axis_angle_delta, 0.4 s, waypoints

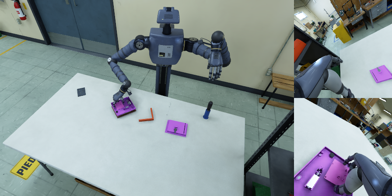R 426 -393 805, 4 0 -100, 55 -83 3, 47, tips 14 3 124, 15 85 125, 7 45 64, -10 42 57, -21 41 52. L 554 287 1318, 0 0 -100, -100 0 0, 96, tips 15 12 123, 21 -106 124, 4 -106 125, -13 -107 122, -28 -104 102. Base. Camera 1526 -25 2042, -70 -7 -71, -10 100 0

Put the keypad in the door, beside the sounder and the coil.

right position: 0.0 0.0 0.0; gripper: 5.5; thumb: 0.0 -0.5 0.0; index: 0.0 0.7 0.0; middle: 0.0 0.0 0.1; ring: 0.0 0.0 0.1; little: 0.1 -0.1 0.1
left position: 0.0 0.0 0.0
base: 0.0 0.0 0.0
